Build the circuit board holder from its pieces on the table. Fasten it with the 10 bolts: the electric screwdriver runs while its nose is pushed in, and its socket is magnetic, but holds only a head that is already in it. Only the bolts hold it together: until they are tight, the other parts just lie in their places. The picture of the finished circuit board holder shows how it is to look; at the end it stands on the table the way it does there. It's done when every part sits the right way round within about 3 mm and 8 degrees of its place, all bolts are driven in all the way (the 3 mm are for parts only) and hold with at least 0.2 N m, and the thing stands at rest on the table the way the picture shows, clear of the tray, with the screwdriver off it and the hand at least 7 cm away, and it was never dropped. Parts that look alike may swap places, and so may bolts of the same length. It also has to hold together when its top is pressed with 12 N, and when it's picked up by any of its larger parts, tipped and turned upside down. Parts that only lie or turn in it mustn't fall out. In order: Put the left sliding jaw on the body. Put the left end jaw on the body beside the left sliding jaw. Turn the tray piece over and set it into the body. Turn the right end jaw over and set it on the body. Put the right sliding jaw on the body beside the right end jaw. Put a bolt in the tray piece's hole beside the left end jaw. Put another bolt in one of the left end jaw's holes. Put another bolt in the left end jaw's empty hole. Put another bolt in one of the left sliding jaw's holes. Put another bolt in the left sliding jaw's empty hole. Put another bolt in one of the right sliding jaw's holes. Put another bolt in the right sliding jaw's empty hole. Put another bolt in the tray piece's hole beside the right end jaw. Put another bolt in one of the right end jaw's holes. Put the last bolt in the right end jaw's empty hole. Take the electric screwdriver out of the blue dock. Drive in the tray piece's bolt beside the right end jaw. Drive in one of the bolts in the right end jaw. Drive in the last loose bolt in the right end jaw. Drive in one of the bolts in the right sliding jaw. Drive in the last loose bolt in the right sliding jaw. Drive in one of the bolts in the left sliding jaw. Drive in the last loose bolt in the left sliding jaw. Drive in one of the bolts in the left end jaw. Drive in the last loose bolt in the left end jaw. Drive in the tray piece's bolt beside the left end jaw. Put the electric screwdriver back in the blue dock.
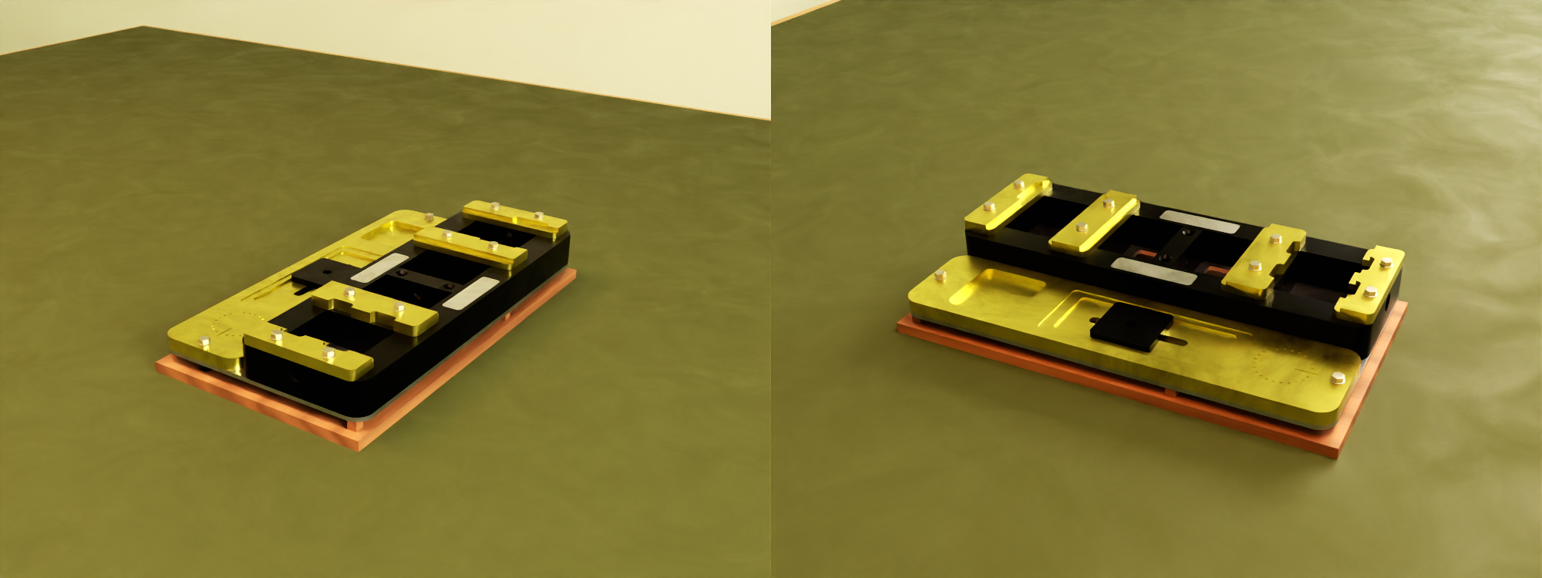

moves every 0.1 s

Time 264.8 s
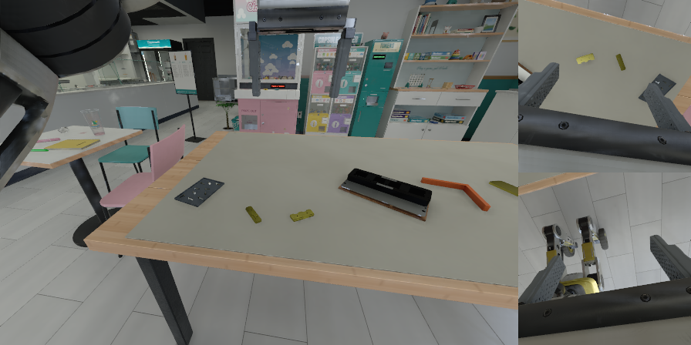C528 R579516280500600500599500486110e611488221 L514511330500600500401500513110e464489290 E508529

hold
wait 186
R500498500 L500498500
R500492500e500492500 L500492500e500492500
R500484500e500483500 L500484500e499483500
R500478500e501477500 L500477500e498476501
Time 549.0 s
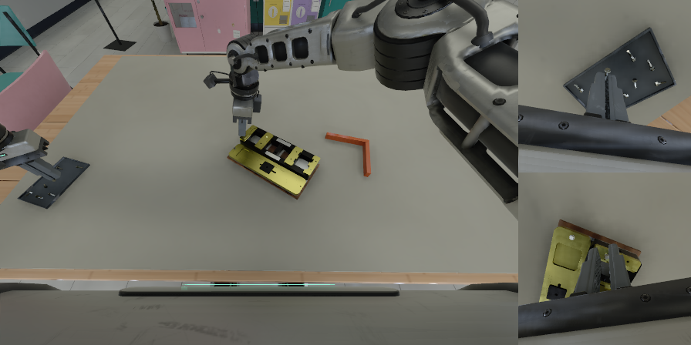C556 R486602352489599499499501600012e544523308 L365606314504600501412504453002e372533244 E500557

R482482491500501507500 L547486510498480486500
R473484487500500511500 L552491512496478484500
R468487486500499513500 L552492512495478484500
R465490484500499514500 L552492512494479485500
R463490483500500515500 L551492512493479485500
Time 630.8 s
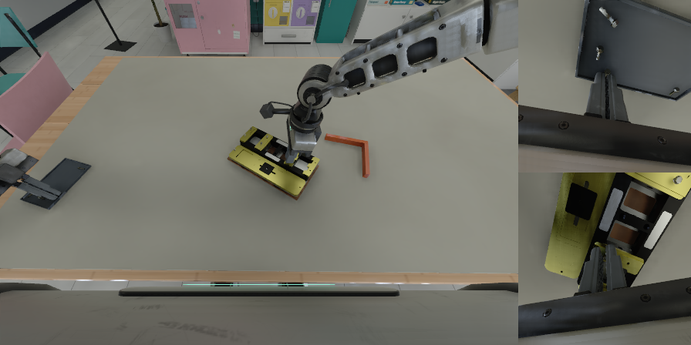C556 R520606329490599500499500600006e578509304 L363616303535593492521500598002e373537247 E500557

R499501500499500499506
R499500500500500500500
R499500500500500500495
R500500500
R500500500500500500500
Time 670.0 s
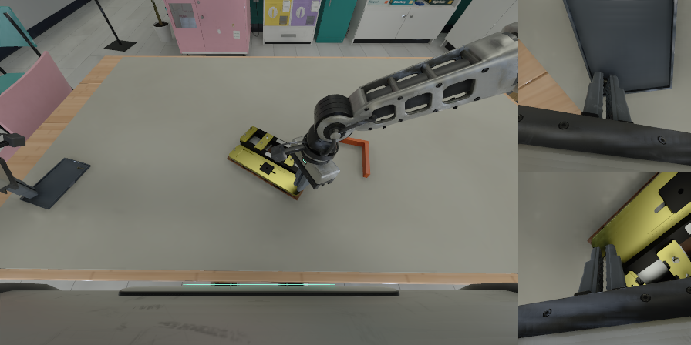C556 R526610309491599495457500590006e591516300 L345616304488599504573511433006e371532240 E500557

hold
L500499500
L500497500
L501495500
L503494501
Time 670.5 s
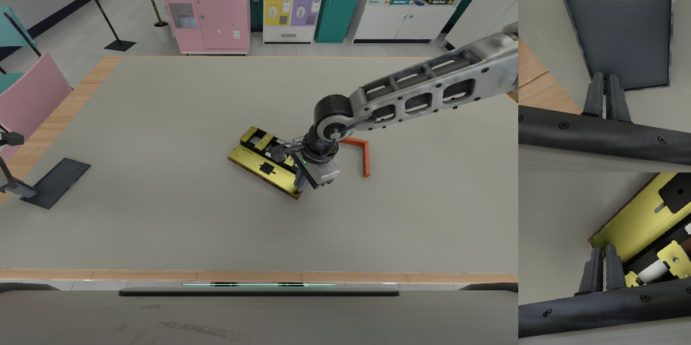C556 R526610309491599495457500590006e591517300 L345615304489599504573511433006e371532239 E500557

L505496503
L508498504
L509500504
L507502503
L504504502
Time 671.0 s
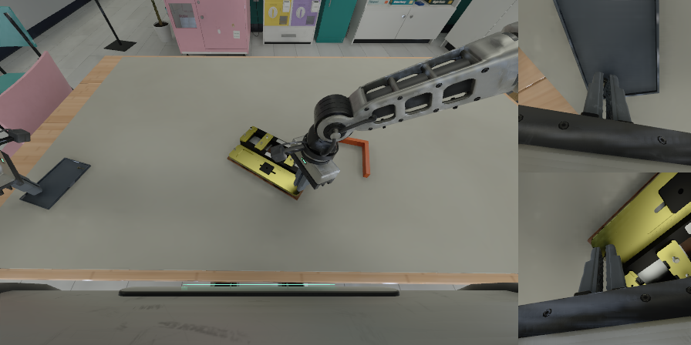C556 R526610309491599495457500590006e591517300 L349614306489599504573511433006e371532239 E500557

L502505501
hold
L500503500
L500502500500500500505
hold
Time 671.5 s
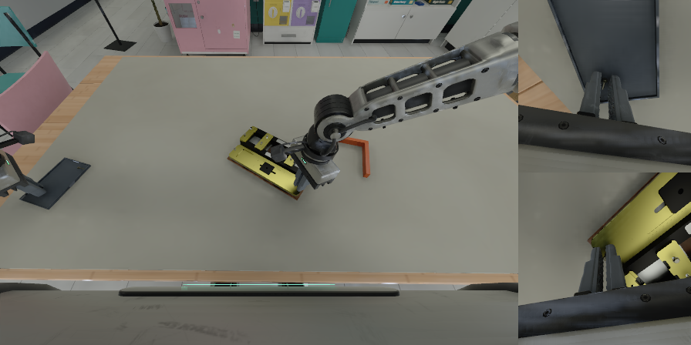C556 R526610309491599495457500590006e591517300 L349616306489599504573511433011e371533240 E500557

hold
hold
L499500498500500499500
L497500496499500495500
L494500494498500493500
L494500495497500492500
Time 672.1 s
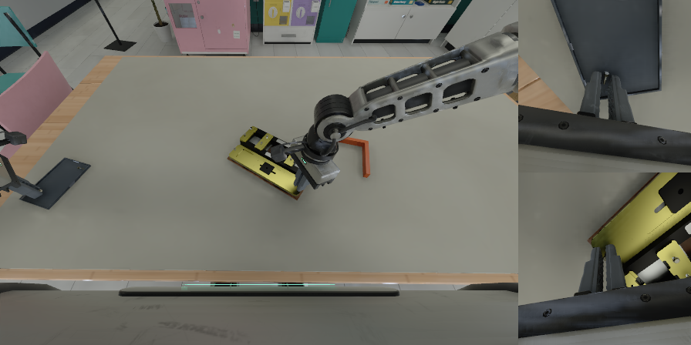C556 R526610309491599495457500590006e591517300 L348616304496600502574504433011e371533240 E500557

L496501496498500494500
L498501498
L500502499
L500502499
L500502500
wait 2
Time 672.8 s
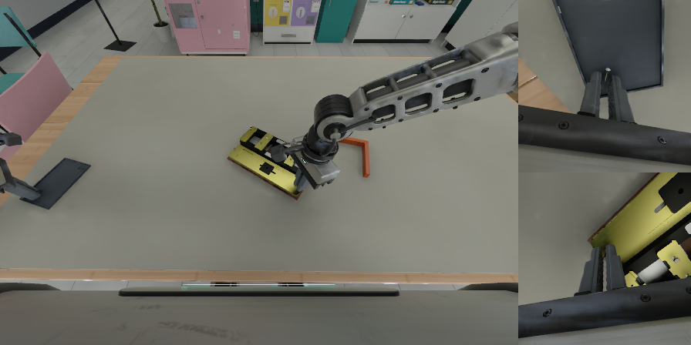C556 R526610309491599496457500590006e591517300 L347617304500600501574501433011e371534242 E500557

hold
hold
hold
hold
hold
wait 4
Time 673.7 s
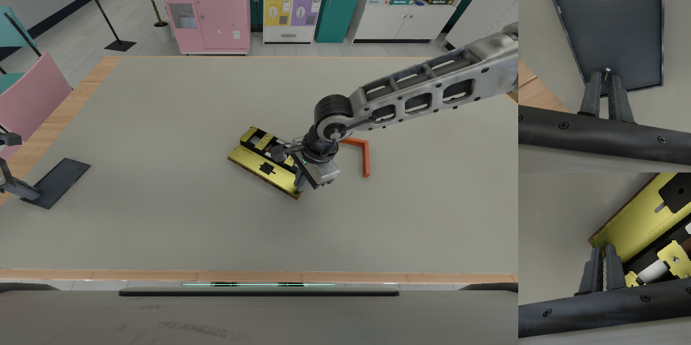C556 R526610309491599495457500590006e591517300 L347617304500600501574501433011e371534242 E500557

hold
hold
hold
hold
hold
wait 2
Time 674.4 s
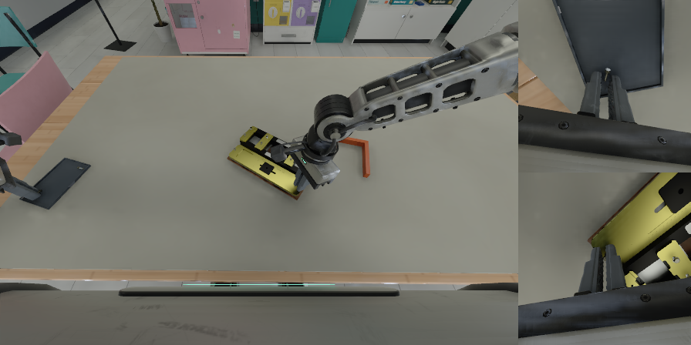C556 R526610309491599495457500590006e591517300 L347617304500600501574501433011e371534242 E500557

hold
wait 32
R500501500500500500505 L500502500500500500497
R500503501
R500505501 L499502500500500500497
R500504500
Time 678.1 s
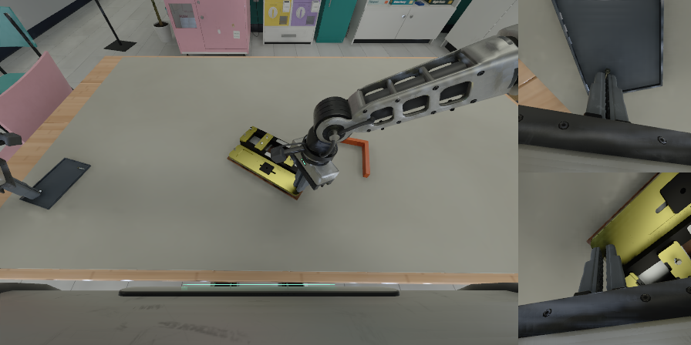C556 R526611309491599495457500590006e591517301 L347617304500600500574500433002e371534242 E500557

R500502500
hold
R500501500500500500514
R500501500500500500506
hold
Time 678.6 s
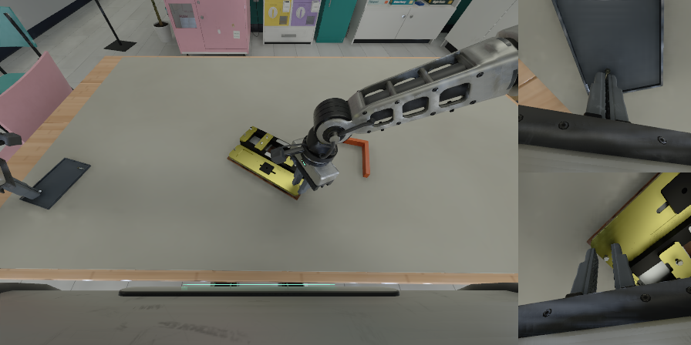C556 R526611309491599496457500590012e591518301 L347617304500600500574500433002e371534242 E500557

hold
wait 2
L499498500
L499488501
R500496500 L504477502500501499500
R500486500 L515471504500504497500
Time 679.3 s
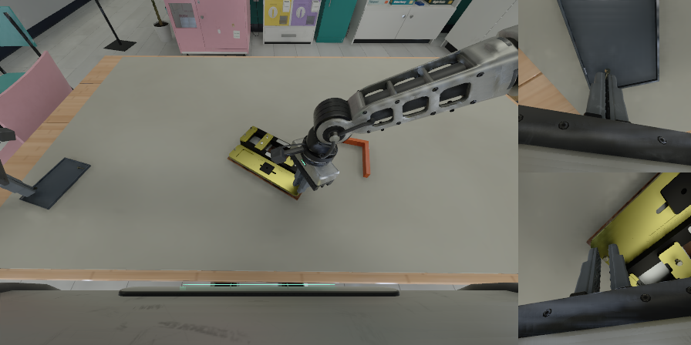C556 R526611309491599496457500590012e591517300 L347612304500600500573500432002e371532240 E500557

R496476502 L527474507501507494500
R486472504500502502500 L539483511501510490500
R474475507500504506500 L546491515501512488500
R462483510499506508500 L548495516501512488500
R454489512499507510500e478502511 L547495514502512488500
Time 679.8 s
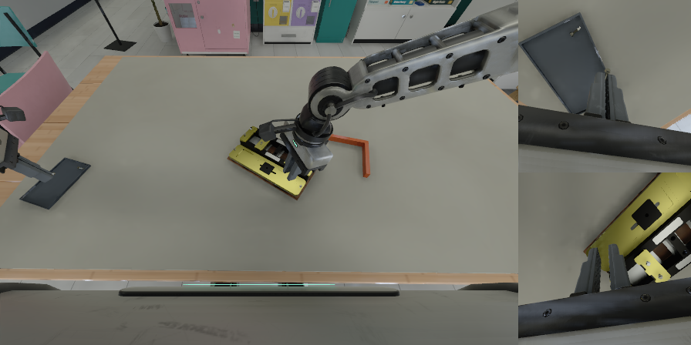C556 R516598312483599496462497592012e588513301 L368603310517599501559490420002e371532241 E500557

R449492513499507511500 L547496514503512488500
R449493513499507511500 L547495514503512488500
R449493513498508511500 L548494514504512487500
R449493513498508512500 L548494513504511487500
R450491513498507512500 L548494513504511488500
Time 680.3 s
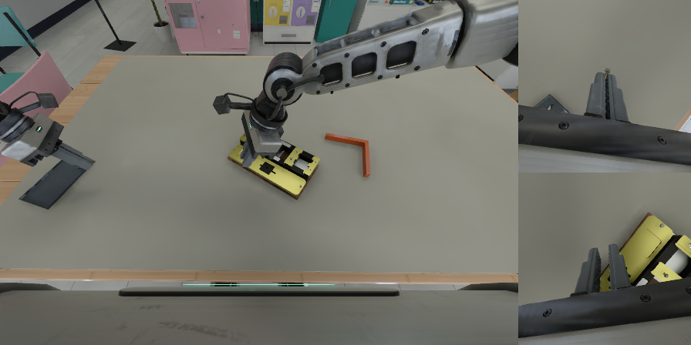C556 R488594318464593496476494597012e574517307 L393600318539592501537485408002e372536247 E500557

R451491513498507511500 L548493514505511488500e504506514
R450492513498507511500 L547493514506511488500
R449493513498507511500 L547493513507510488500
R449493514497507511500 L548493513507510488500
R449492514497506512500 L547493513507509488500
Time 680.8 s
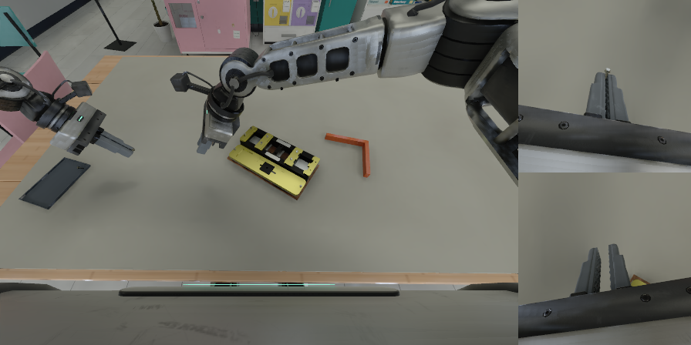C556 R461590325446584498490496599012e558525310 L419596326558581501515491402002e375540255 E500557

R452493515497506511500 L545493512507509489500
R458494514498505510500 L539494510506507490500
R469495510498504507500 L528496508505505492500
R481497506499503505500 L517497506504504495500
R491499503 L508498503
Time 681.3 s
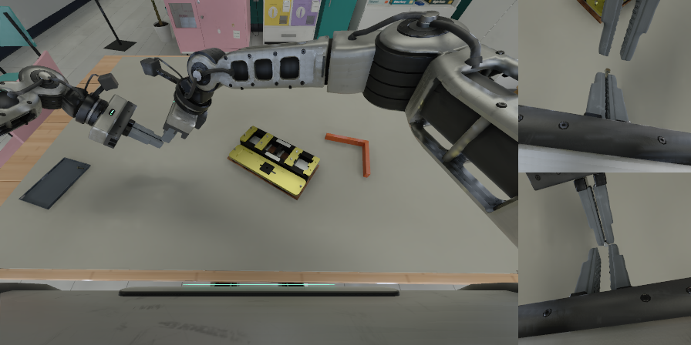C556 R441587330433574498498500600012e545532309 L437593331570571501502500400002e379546261 E500557

R498500501
hold
hold
hold
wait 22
R497502501
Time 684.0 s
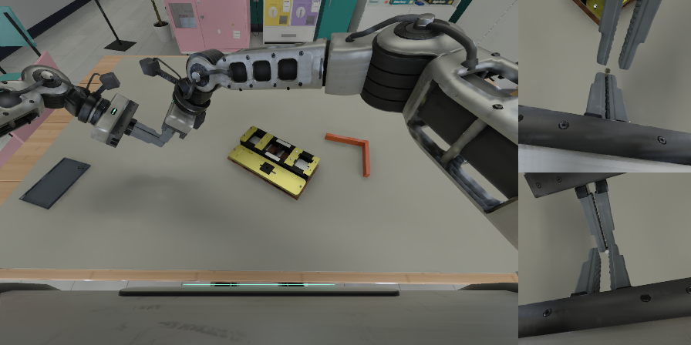C556 R440587331433574499498500600012e545532309 L437593331570571501502500400002e379546262 E500557

R494506502
R493507501
R494505500
R497503501
hold
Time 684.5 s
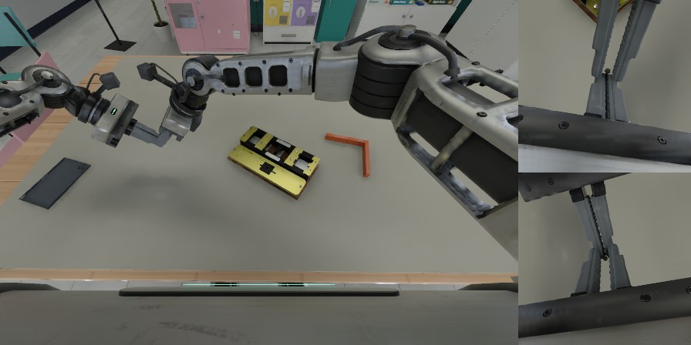C556 R438589332433574499498500600012e541534308 L437593331570571501502500400002e379546262 E500557

R500500500
R500500499500500500488
R500500500
hold
hold
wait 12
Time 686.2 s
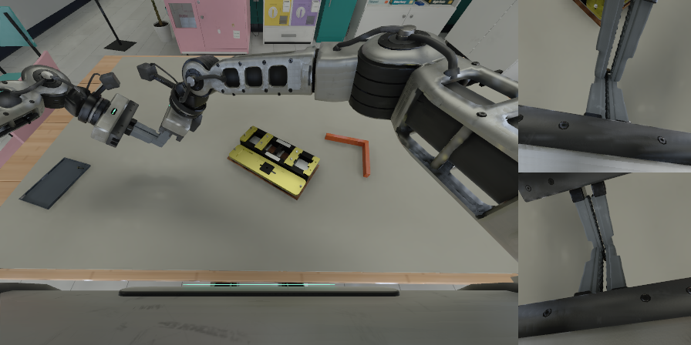C556 R438589331433574499498500600006e541534308 L437593331570571501502500400002e379546262 E500557

L500500500500500500507
hold
hold
hold
R502499499 L497499499499499500505
R509495499500500499500 L490495499498498500500
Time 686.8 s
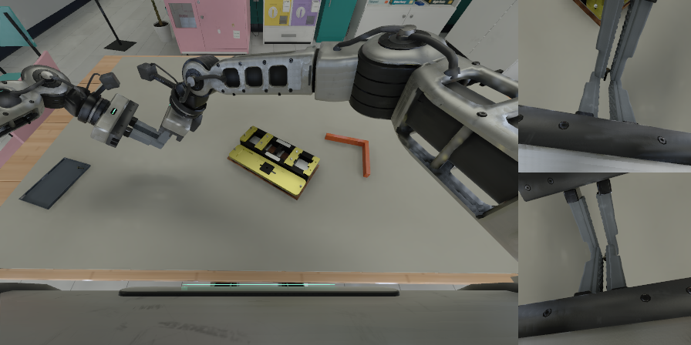C556 R438589331433574499498500600006e542534308 L437593331570571501502500400013e379546261 E500557

R519494498500500497500 L482492499494493502500
R531498496500500495500 L476497499485482506500
R540503494499500493500 L473503499477472509500
R545505494499500491500 L470507498474467509500
R547505493500499491500 L468507498475465509500
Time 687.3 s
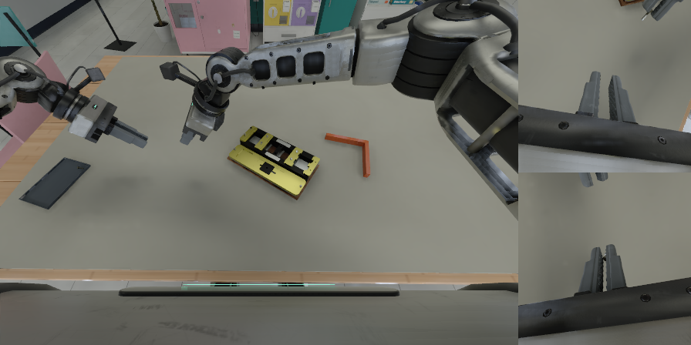C556 R455589329441580499499500600006e555527310 L424593330562579503539473412013e376542258 E500557

R547505493500499491500 L468508498476464509500
R547506493500500490500 L469507499478463509500
R547506493499500490500 L469507499479462509500
R547505493499500491500 L468507498480461508500
R547504494500500491500 L468507498482460508500
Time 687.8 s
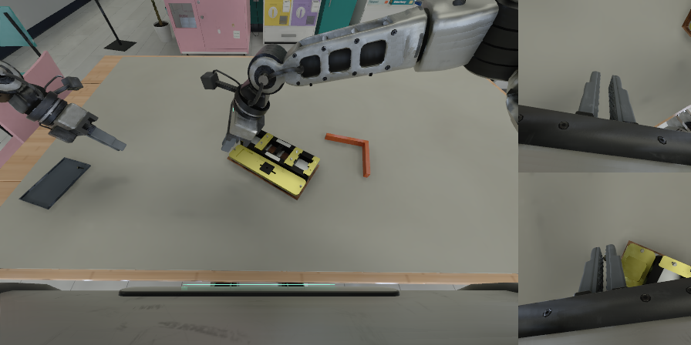C556 R481591326455589499499500600006e571520308 L407597329546589506587457474013e375538255 E500557

R548504495500500490500 L468507498484460508500
R548504496500500490500 L469507498485459508500
R548505495499500491500e525489489 L469506499487458507500
R547505494499500491500 L470506499488458507500
R547505494500500490500 L469507498490458507500
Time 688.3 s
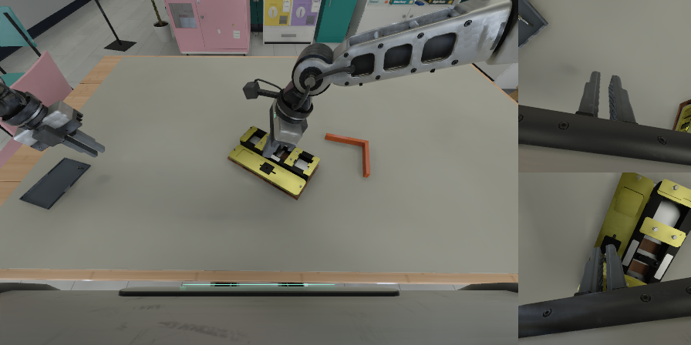C556 R507594324470595499499500600006e586514302 L390600328527596509580472552013e374536252 E500557

R547505494500500490500 L469507497492457506500
R546504494500500491500 L468507497493457506500
R542505494500500491500 L469506497494457506500
R535507496500500492500 L471505498496460505500
R522510497499500494500 L477504499498468504500
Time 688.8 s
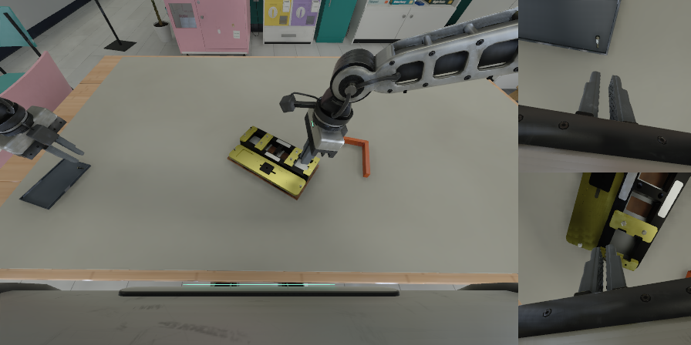C556 R529597321486599500499500600006e597512295 L373604326509599511521487597013e373536249 E500557

R511512499500500496500 L484504500500477503500
R504510500 L492502500500488502500
R501506500500500499500
hold
hold
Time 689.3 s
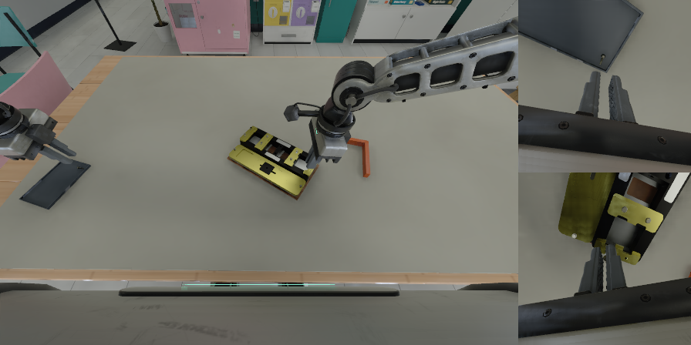C556 R533601321490600500499500600006e597513296 L369604326503599512500488599013e373536249 E500557

hold
hold
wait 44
R500502500 L498505500500502500500e500497501
R501504500 L494512499500505501500
R501505500 L492516499501507501500
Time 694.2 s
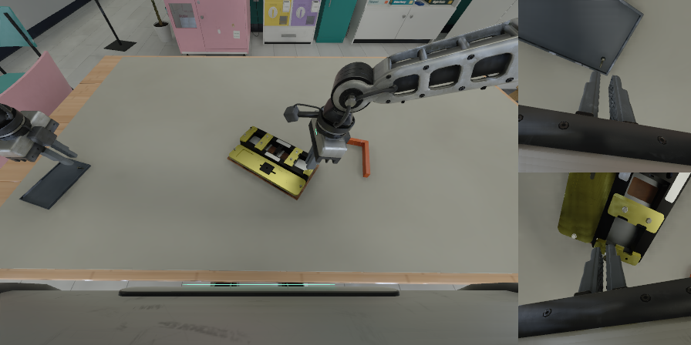C556 R533602321490600499499500600006e597514296 L368607326503599512504488599013e373535250 E500557

R500504500 L492517499500508501500
R500503500 L494515499500506501500
R500503500 L497513500
R500502500 L500510500
R500502501 L500507501
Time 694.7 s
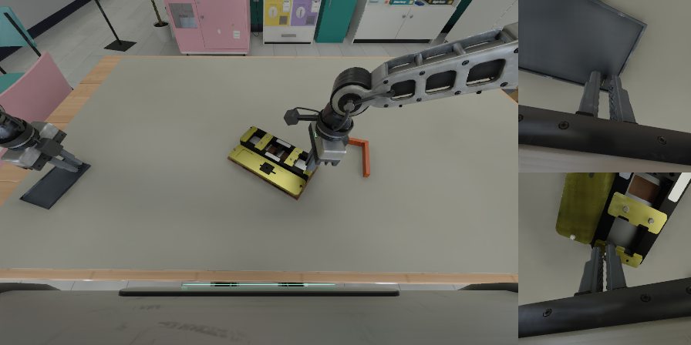C556 R533603320490600499499500600006e597515296 L366614326503599512512488599013e374537251 E500557

R501502501 L500504501
L500503500
R500501500 L500503500
R499501501
R498502500 L501502501
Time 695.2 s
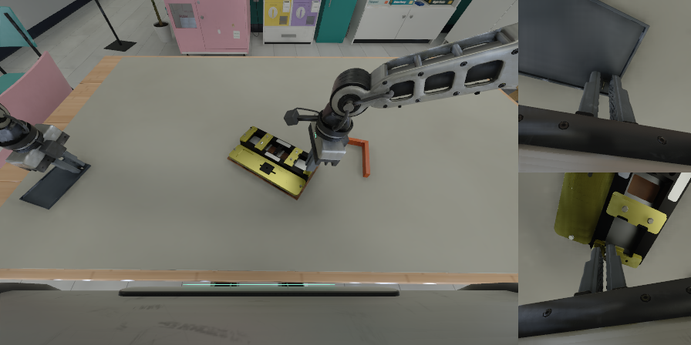C556 R533604321490600499499500600006e597515297 L366616326503599512512488599013e374538252 E500557

R499502499
hold
R500503499
R500503500
hold
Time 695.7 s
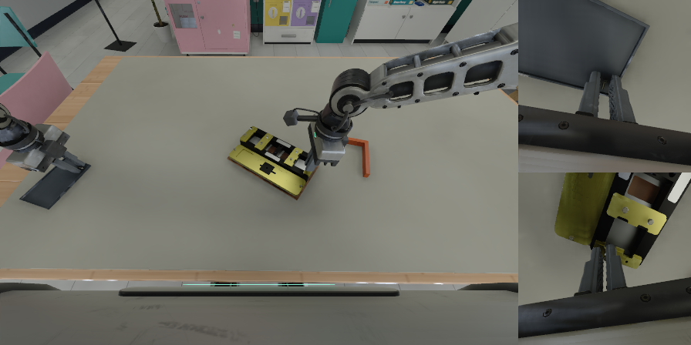C556 R533604321490600500499500600006e597515297 L366616326503599512512488599013e374538252 E500557

hold
hold
hold
hold
hold
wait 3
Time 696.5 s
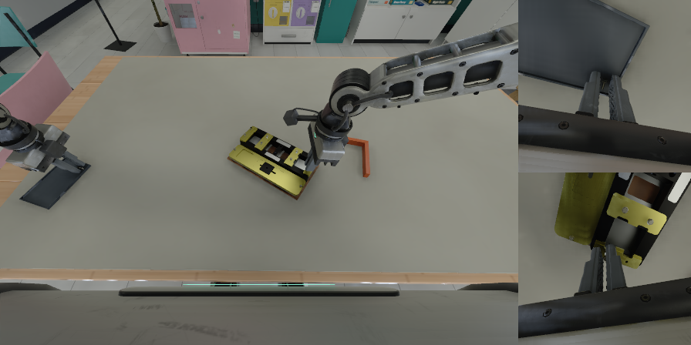C556 R533604321490600500499500600006e597515297 L366616326503599512512488599013e374538252 E500557

hold
hold
hold
hold
hold
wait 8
